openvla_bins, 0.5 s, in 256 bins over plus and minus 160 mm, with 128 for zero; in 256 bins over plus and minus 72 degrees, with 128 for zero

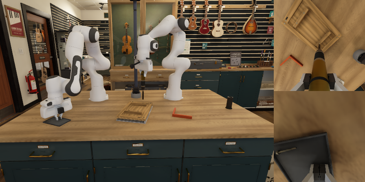R -531 183 1051, 1 96 26, 56 -22 80, 2. L 47 -124 1157, 0 97 26, -49 -23 84, 31. Camera 463, -1 -97 -26

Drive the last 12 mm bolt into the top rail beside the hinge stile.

131 119 126 129 127 125 0 118 125 125 128 128 128 0
